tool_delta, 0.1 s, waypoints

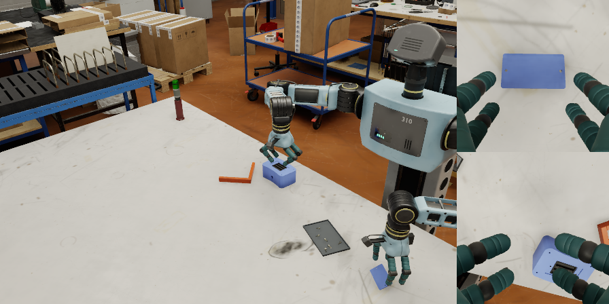R 141 763 1194, 0 100 0, -84 0 54, 35, tips 19 -26 110, 19 26 110, -19 26 110, -19 -25 110. L 404 884 800, -1 100 0, -7 0 100, 76, tips 18 48 131, 19 -44 132, -19 -44 132, -19 44 132. Base. Camera 929, -3 51 86, 100 6 0

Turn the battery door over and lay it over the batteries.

R499500500501501500501t500500500m500500499r500500500 L499500516500499500508t500503500i500494499m500494499r500506499 B500501500
